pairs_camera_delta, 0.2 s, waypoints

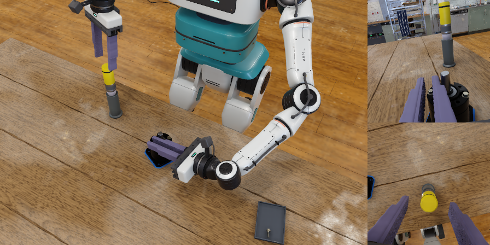R -237 -191 1121, -9 72 68, -62 -58 53, 70. L -89 62 1107, -79 -30 53, 59 -60 54, 13. Base. Camera 945, 0 -67 -74

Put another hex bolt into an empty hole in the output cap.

R: position x=+0 y=-1 z=+0 | L: position x=+1 y=-3 z=-3 rotation rx=-0.1 ry=+0.1 rz=+0.0 grip=+1 | base forward=+0 left=+0 turn_left=+0.0
